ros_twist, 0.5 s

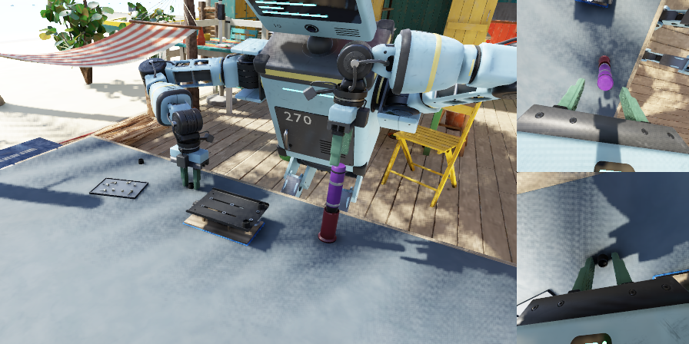R 374 -293 15, 1 0 -100, -5 100 0, 32. L 396 164 244, 1 0 -100, -100 0 -1, 64. Base. Camera 1109 324 566, -78 -40 -47, -47 88 4

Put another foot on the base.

right_twist: {linear: {x: 0.000, y: 0.000, z: -0.006}, angular: {x: 0.00, y: 0.00, z: 0.00}}
right_gripper: {position: 0.032}
left_twist: {linear: {x: 0.000, y: 0.000, z: 0.000}, angular: {x: 0.00, y: 0.00, z: 0.00}}
left_gripper: {position: 0.064}
cmd_vel: {linear: {x: 0.000, y: 0.000}, angular: {z: 0.000}}
